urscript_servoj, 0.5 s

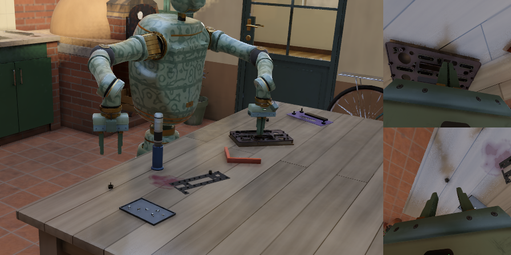R joints 121 88 -125 53 -110 96 -19, 331 -743 135, -1 0 -100, 72 70 -1, 46. L joints 91 2 -100 65 -121 92 -6, 534 -19 61, -1 0 -100, -70 -72 0, 2. Torso joints 277. Base. Camera 1328 -1839 692, -51 81 -30, 84 54 5
servoj([2.1108, 1.5412, -2.1736, 0.9304, -1.9251, 1.6737, -0.3346]) # right
rq_move(149) # right
servoj([1.5816, 0.0276, -1.7534, 1.1386, -2.1131, 1.5978, -0.1113]) # left
rq_move(250) # left
set_torso([0.277])
set_base([0.000, 0.000, 0.0000])

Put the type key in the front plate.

servoj([1.8100, 1.4326, -2.2544, 0.8187, -1.4924, 1.3451, -0.2991]) # right
rq_move(246) # left
set_base([0.000, 0.000, -0.0007])
